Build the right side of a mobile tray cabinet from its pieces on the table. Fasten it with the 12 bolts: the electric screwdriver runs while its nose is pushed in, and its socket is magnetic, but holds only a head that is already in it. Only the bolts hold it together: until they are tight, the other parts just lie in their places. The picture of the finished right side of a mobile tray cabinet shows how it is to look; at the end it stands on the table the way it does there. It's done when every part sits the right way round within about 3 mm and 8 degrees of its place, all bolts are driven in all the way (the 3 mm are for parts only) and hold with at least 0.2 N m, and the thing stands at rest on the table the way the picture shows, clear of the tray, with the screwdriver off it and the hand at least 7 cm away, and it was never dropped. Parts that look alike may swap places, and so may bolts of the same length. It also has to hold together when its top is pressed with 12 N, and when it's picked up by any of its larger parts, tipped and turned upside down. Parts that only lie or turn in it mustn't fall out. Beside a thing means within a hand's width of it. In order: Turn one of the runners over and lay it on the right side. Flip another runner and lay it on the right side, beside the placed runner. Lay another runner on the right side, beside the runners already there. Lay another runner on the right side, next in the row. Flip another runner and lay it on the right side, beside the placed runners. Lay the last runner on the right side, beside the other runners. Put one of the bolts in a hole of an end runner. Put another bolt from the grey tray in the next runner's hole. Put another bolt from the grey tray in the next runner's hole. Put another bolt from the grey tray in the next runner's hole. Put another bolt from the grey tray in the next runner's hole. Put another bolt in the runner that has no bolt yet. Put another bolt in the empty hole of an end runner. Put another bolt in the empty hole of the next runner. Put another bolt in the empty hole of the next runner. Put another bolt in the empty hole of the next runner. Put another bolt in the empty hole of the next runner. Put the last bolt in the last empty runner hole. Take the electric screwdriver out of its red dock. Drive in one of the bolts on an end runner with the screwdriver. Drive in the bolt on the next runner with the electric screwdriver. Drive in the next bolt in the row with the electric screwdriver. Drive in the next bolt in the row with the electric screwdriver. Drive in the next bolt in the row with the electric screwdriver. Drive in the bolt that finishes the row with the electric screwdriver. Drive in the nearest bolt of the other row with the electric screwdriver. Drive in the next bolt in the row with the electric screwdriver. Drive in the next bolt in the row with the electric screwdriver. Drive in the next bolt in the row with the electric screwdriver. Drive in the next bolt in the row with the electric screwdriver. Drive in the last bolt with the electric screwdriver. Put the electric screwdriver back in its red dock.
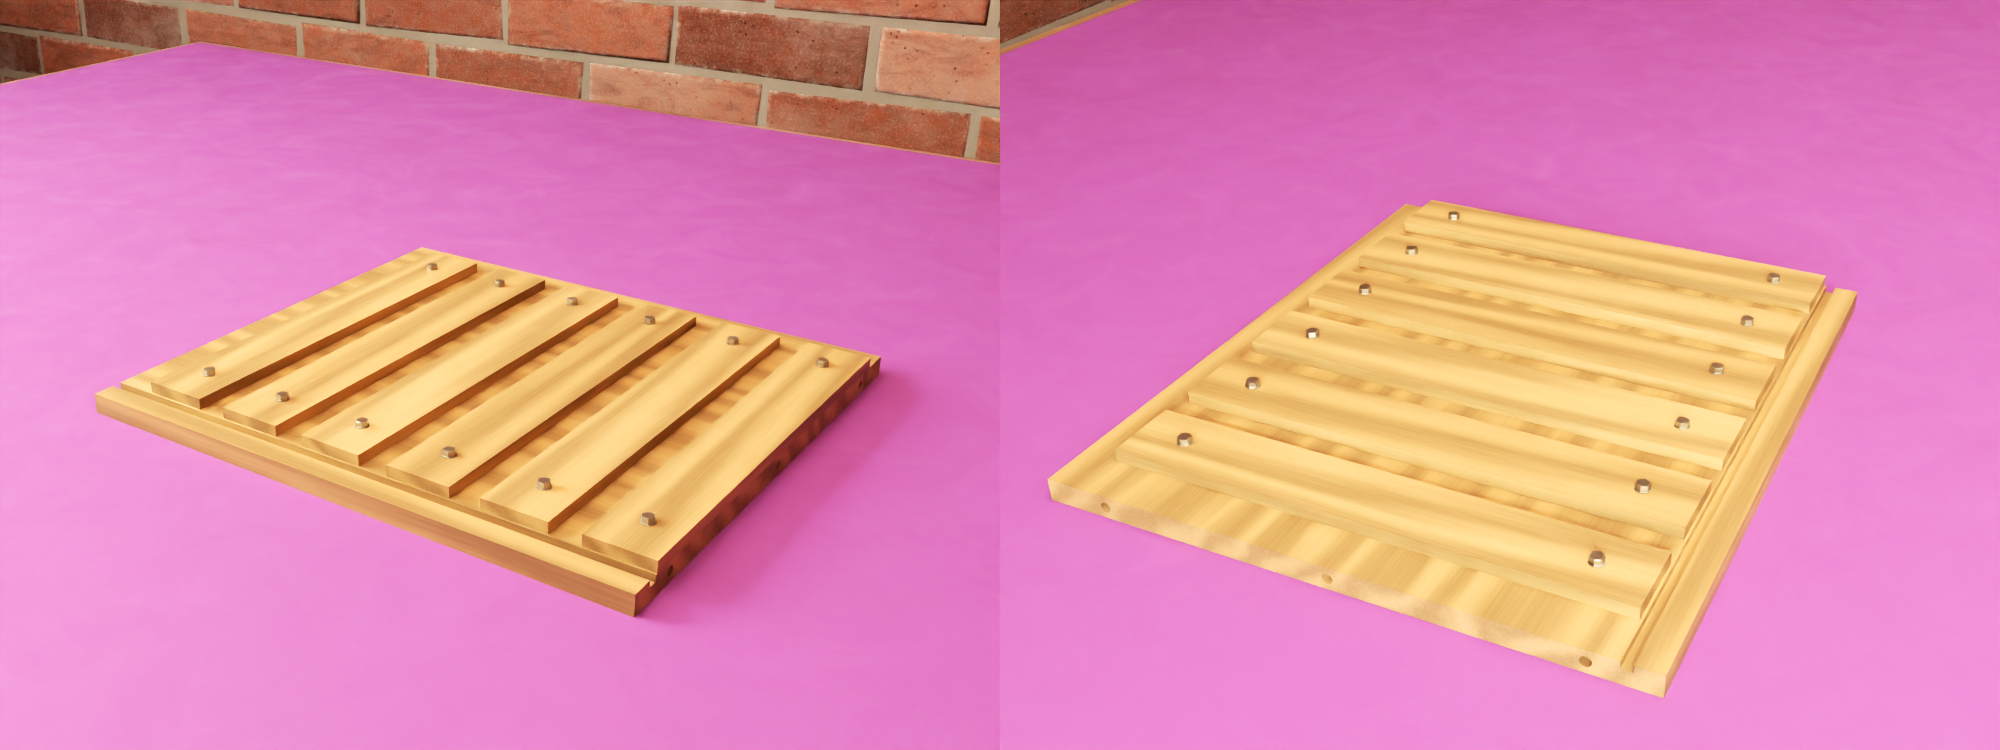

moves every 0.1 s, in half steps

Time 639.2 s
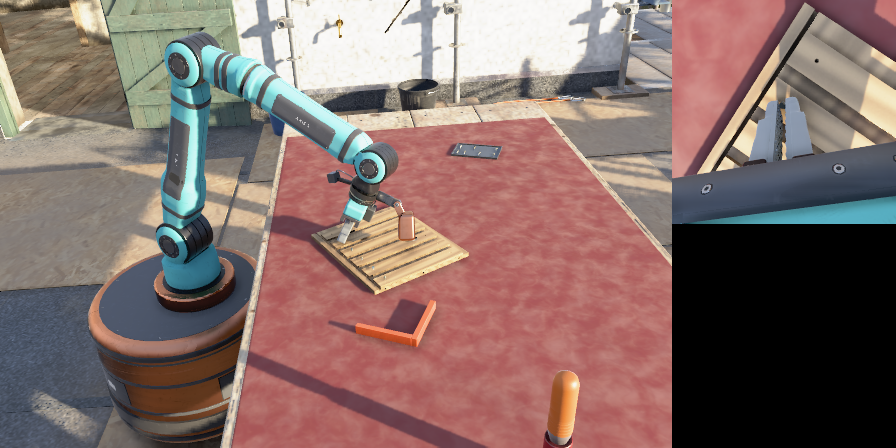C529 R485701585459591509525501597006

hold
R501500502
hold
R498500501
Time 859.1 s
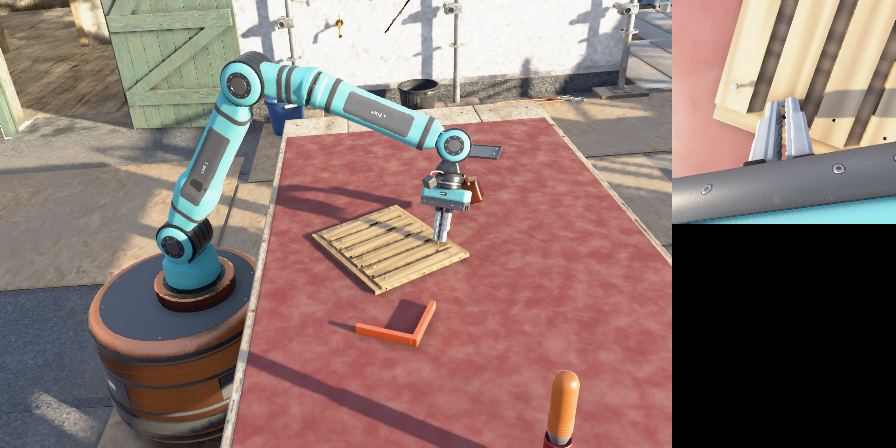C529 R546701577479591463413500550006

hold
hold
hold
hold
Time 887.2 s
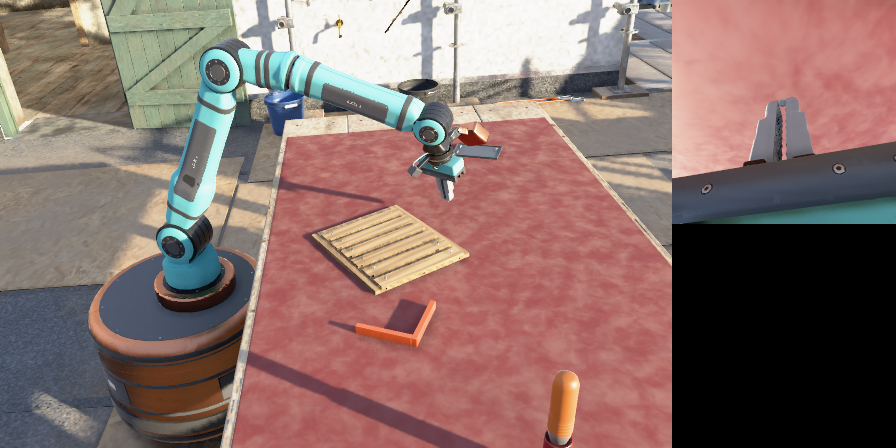C529 R555693614517597517428501569006

R420502365479502521500
R424506377480502519500
R433516390482502518500
R445522411485502514500
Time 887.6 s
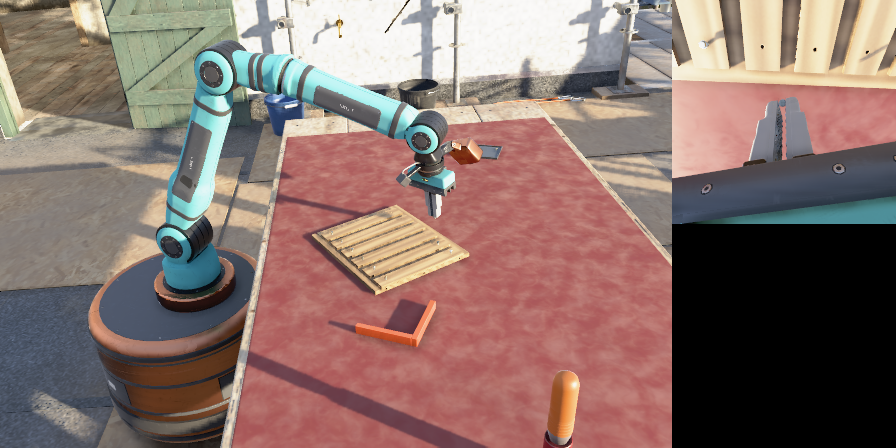C529 R544695595507599507429500570006

R463522438
R477518462494500505500
R488510481
hold
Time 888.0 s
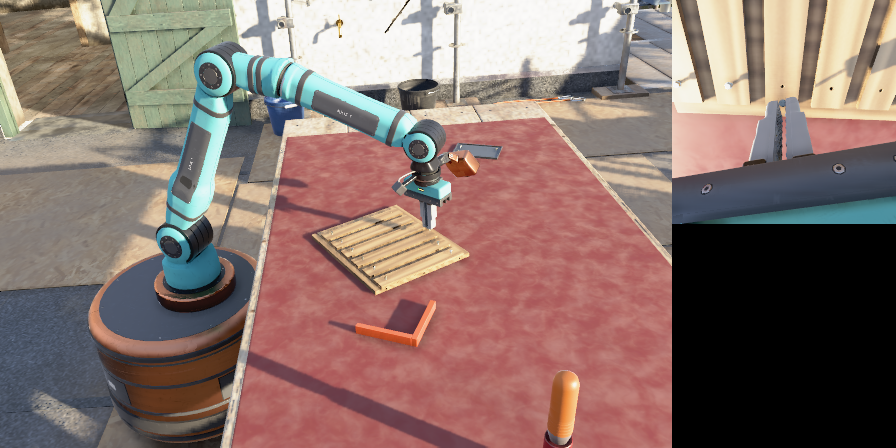C529 R541698589504600503429501570006

R496500497498500501500
hold
hold
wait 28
R495500498
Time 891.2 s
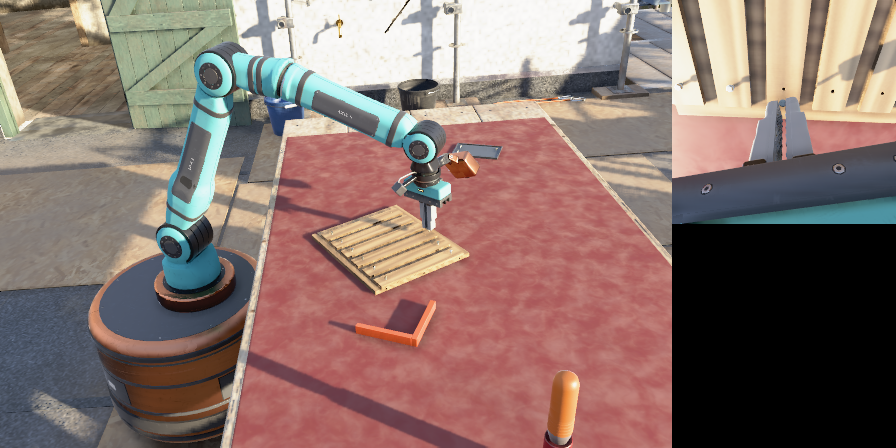C529 R541698588504600503429501570006

R489502496
R486504494
R487506495
R491506495
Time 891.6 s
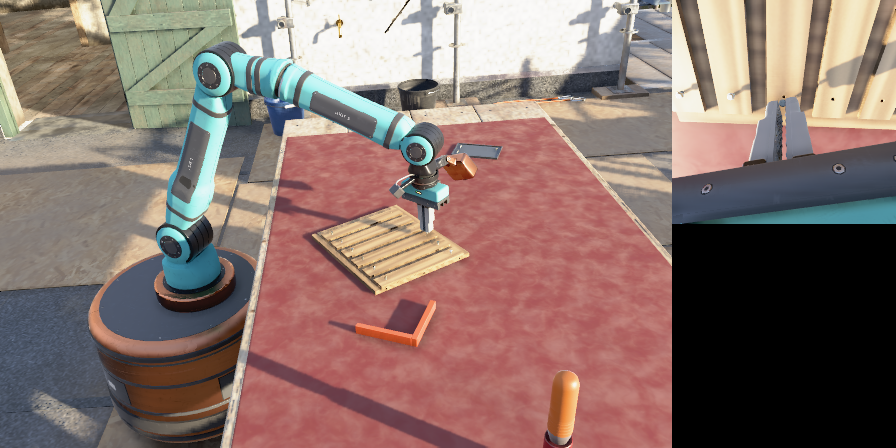C529 R539699587504600503429501570006

R495508498
R497506499
R496504500
R496504502496500504500
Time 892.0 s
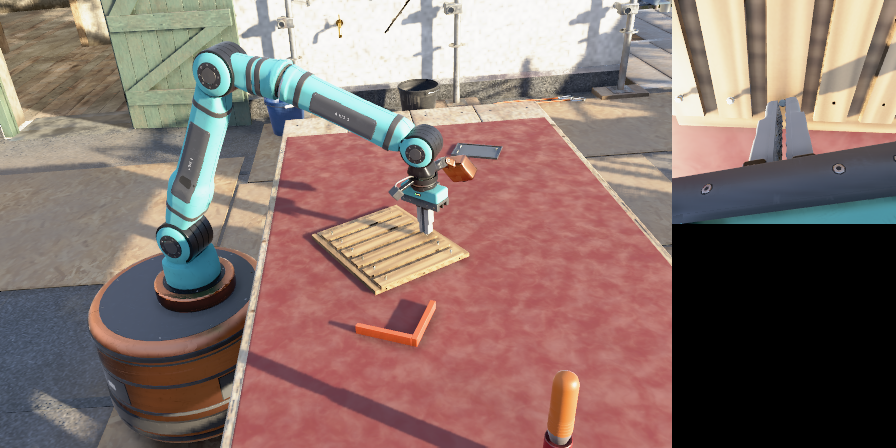C529 R539700587504600503429501570006

R496504502490500512500
R499504503481500520500
R500504504474500528500
R503502505467500532500
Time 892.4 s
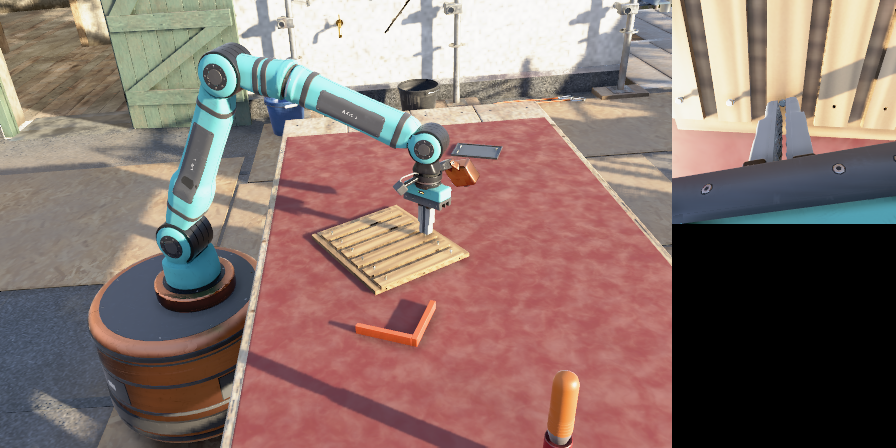C529 R539701587493599493429500570006

R503502505464500536500
R503502505463500534500
R503500505467500532500
R503500505474500524500
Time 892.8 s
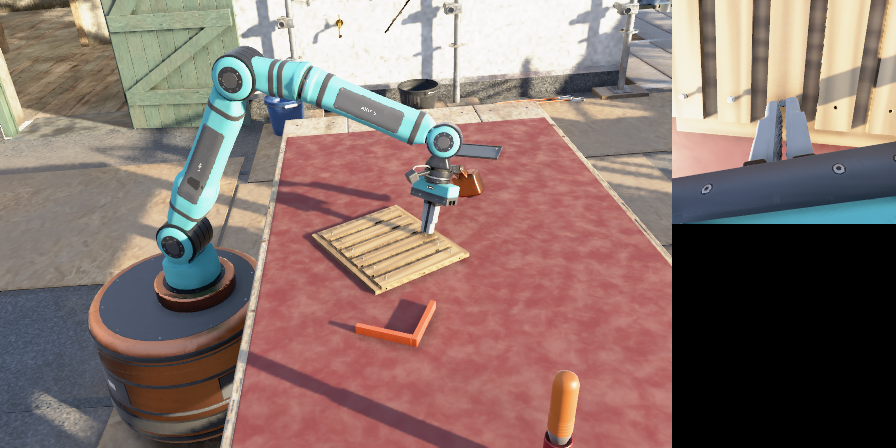C529 R539701587475593474429500570006

R502502504483500515500
R502500504
hold
hold
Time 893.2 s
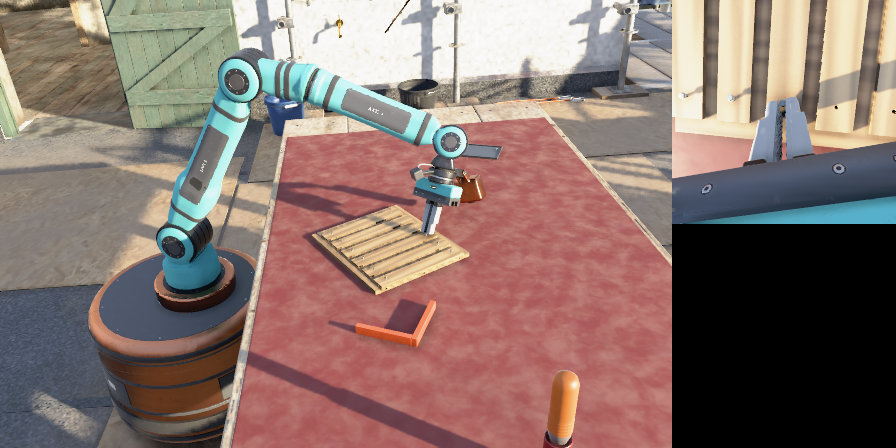C529 R539702588471590469429501570006

hold
hold
hold
hold
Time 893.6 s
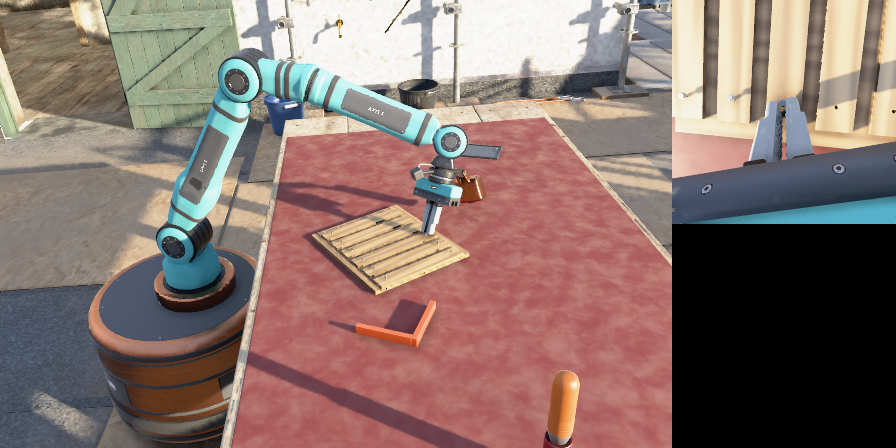C529 R539702588470590469429501570006

hold
hold
hold
hold
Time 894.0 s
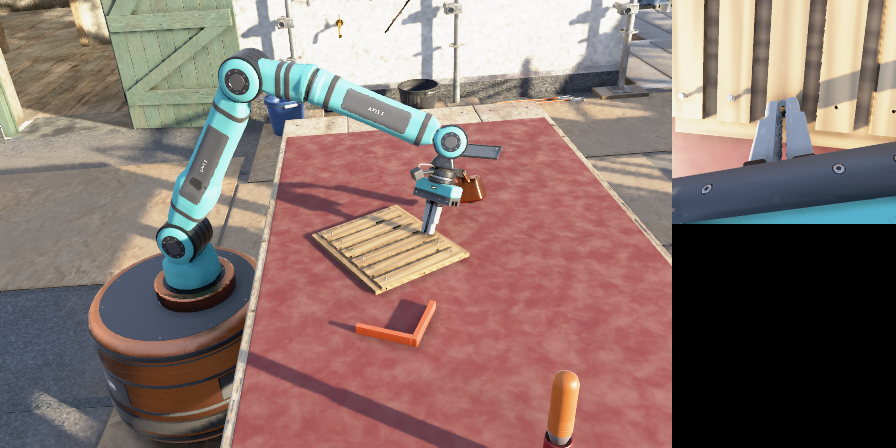C529 R539702588470590469429501570006

hold
hold
hold
hold
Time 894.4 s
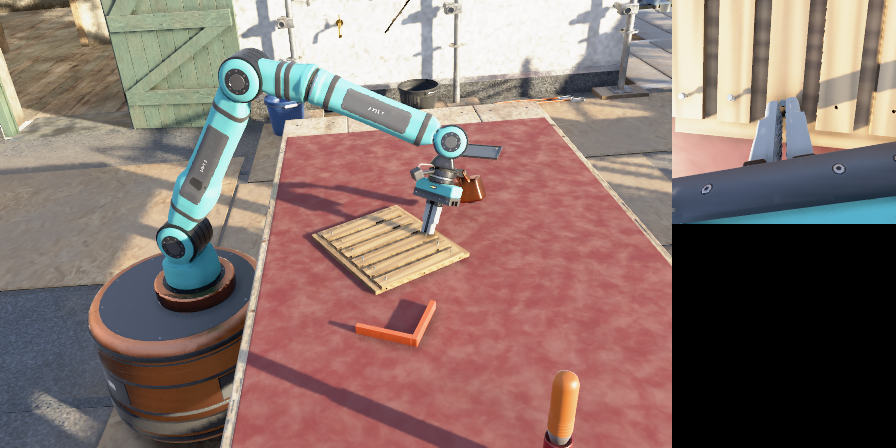C529 R539702588470590469429501570006

hold
hold
hold
hold
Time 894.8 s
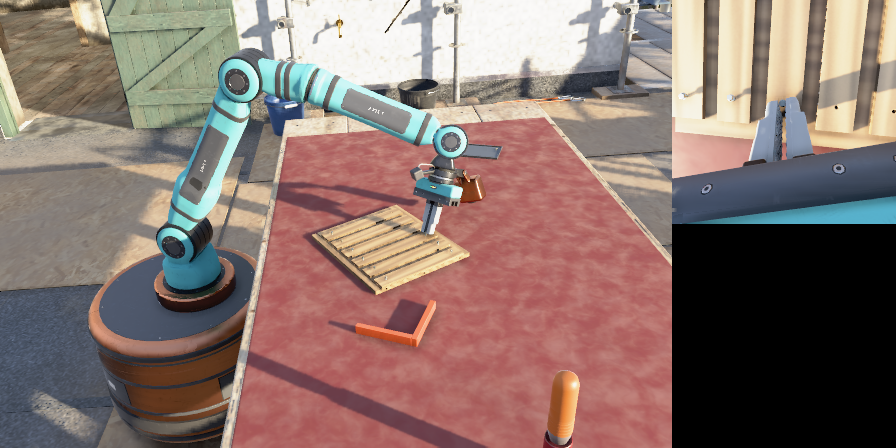C529 R539702588470590469429501570006

hold
hold
hold
hold
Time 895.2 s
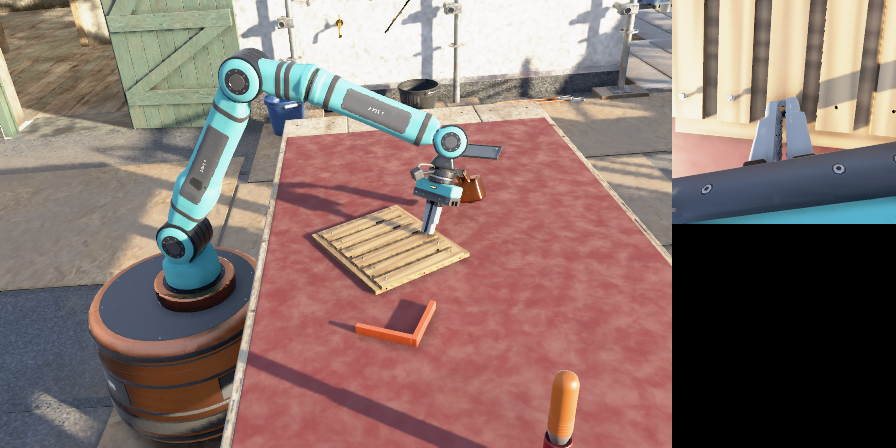C529 R539702588470590469429501570006

hold
hold
hold
hold
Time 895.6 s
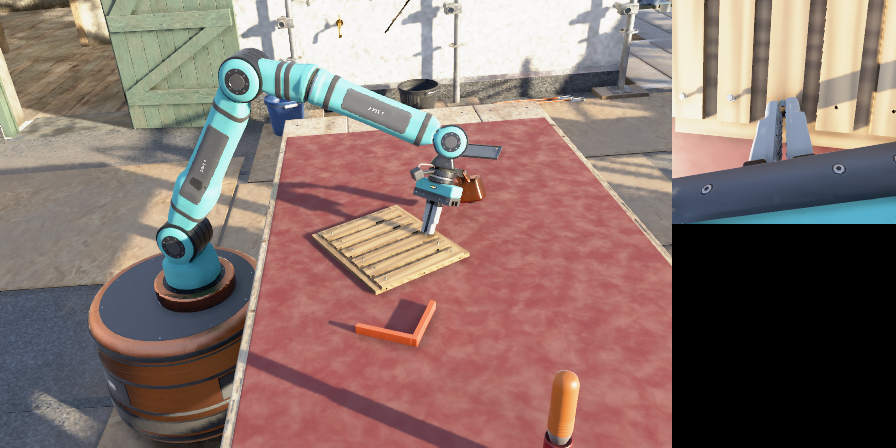C529 R539702588470590469429501570006

hold
hold
hold
hold
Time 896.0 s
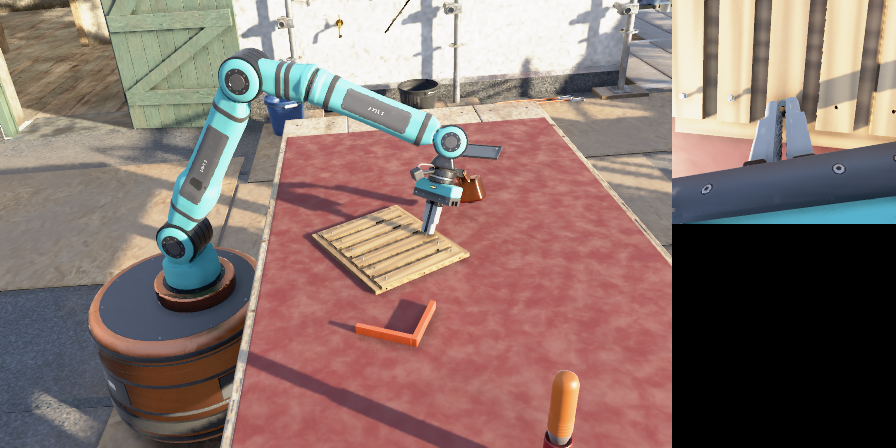C529 R539702588470590469429501570006

hold
hold
hold
hold
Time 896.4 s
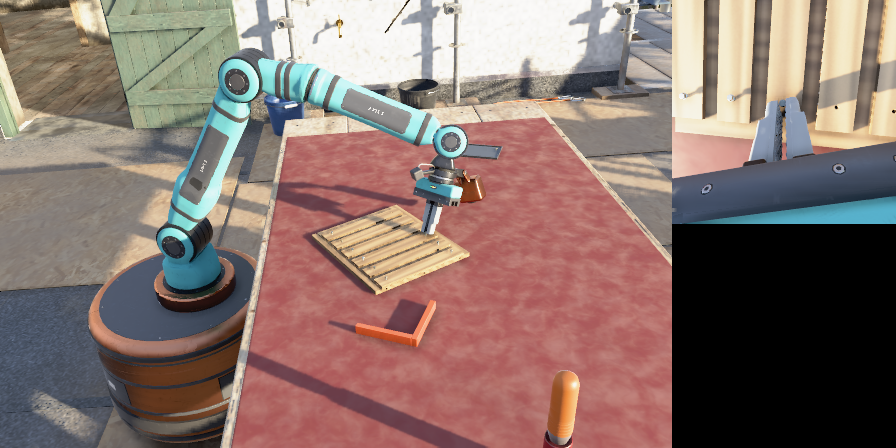C529 R540702588470590469429501570006

hold
hold
hold
hold
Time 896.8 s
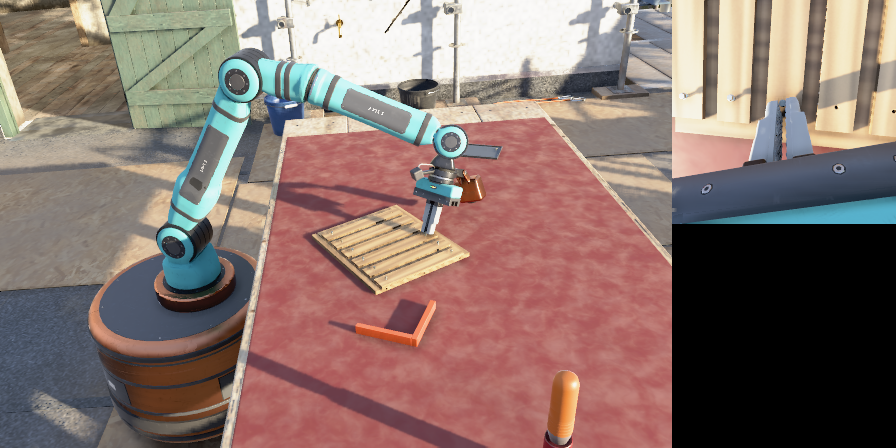C529 R540702588470590469429501570006

R501496502502500499514
R499496503502500499503
R497494504
R495494503499500498495
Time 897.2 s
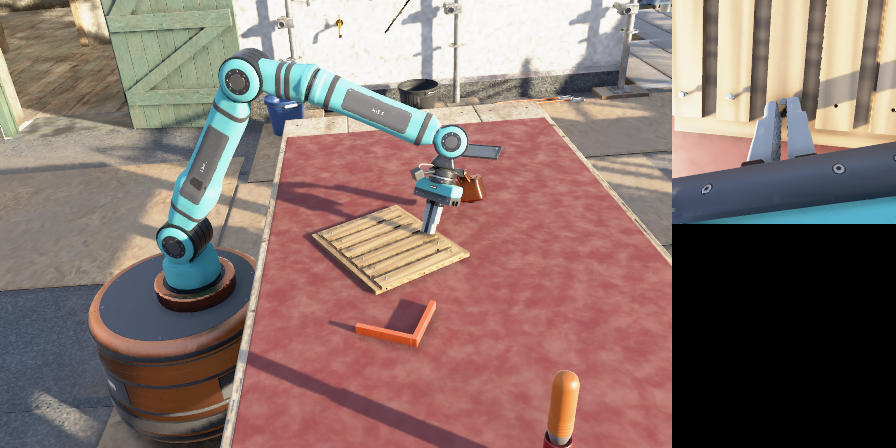C529 R540702588471591470429500570010

R496496502
hold
R498496501500500500500
R500484504
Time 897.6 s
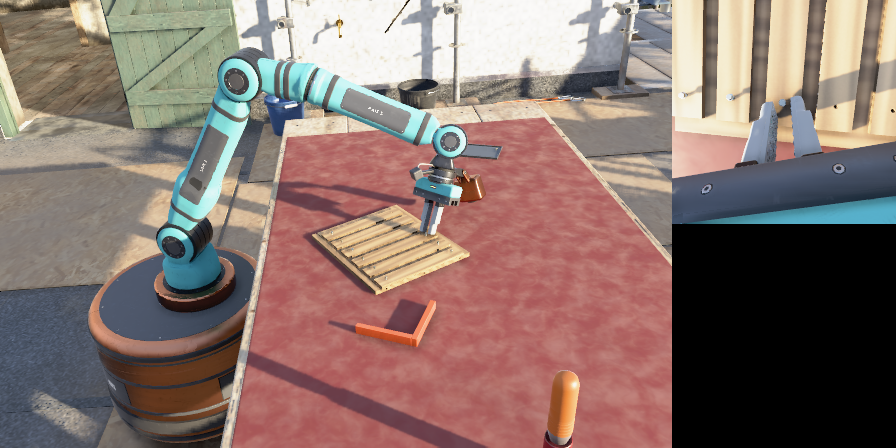C529 R539702588471591469429501570015

R503468505
R504458509
R506454508
R504464507
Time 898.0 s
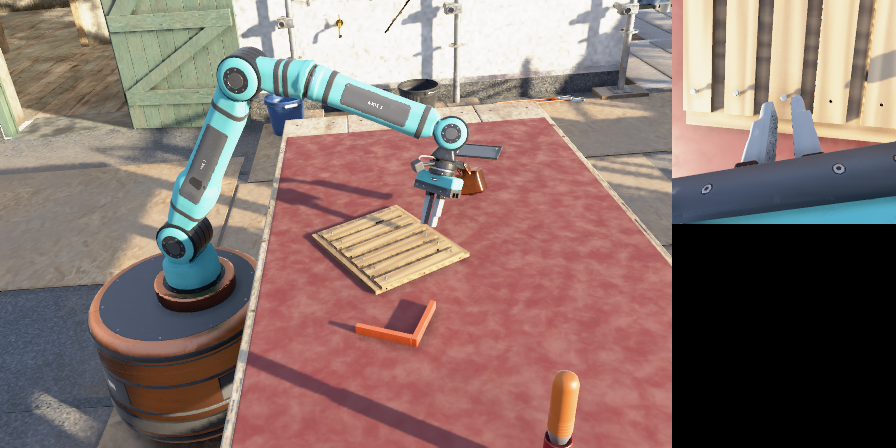C529 R540696589471591469429501570015

R503476505
hold
R499492503
hold
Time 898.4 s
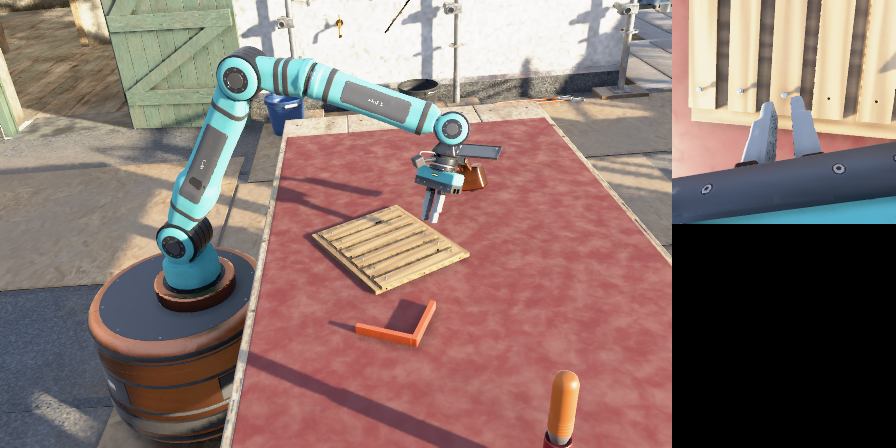C529 R541694589471591469429501570015

hold
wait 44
R504496509
R513496522502498499500
R528494548503496496500
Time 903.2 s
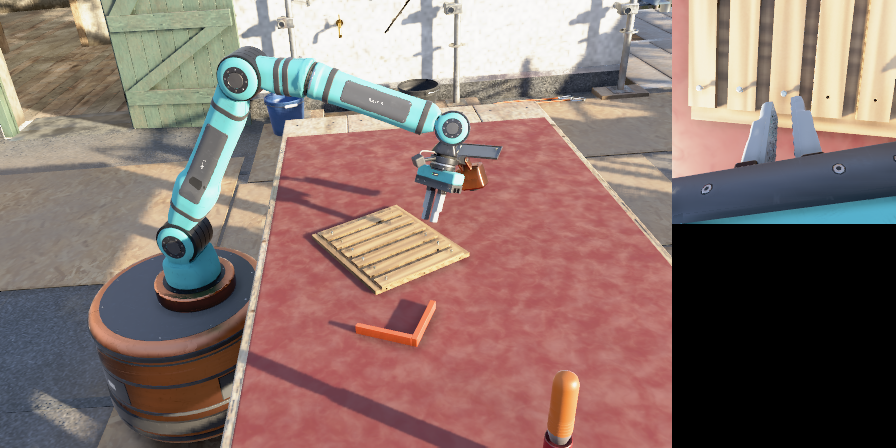C529 R541694590471591469429501570015

R545492578506494495500
R558490603507494492500
R565490619507492492500
R567490627509492491500
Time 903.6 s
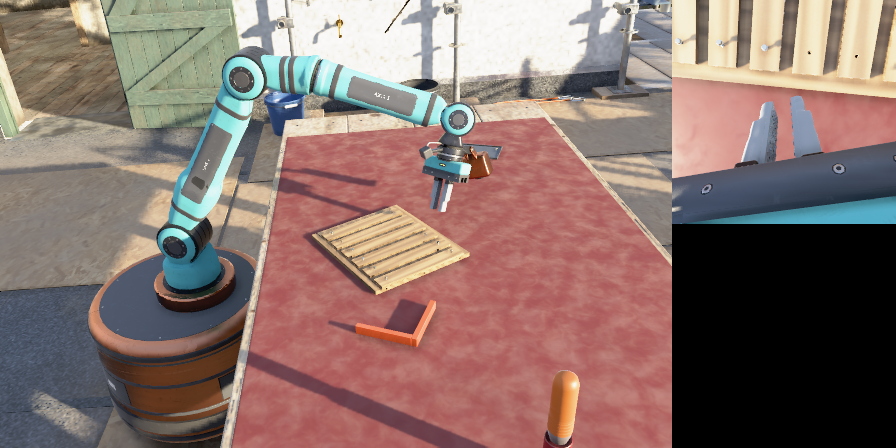C529 R548693601474592471427501568015

R566492630509492491500
R569494631509492491500
R575498630509492491500
R577500629510492493500
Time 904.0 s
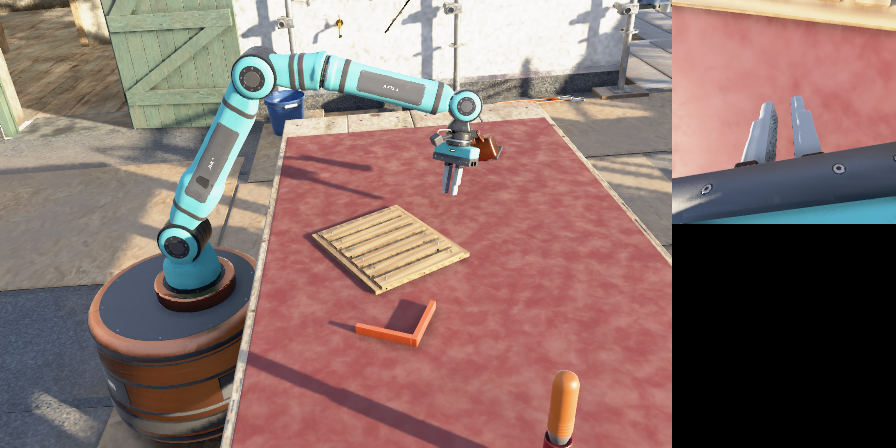C529 R560692623480595475423501564015

R577498629510492493500
R574498633512492492500
R573494635512490492500
R570494633511490490500
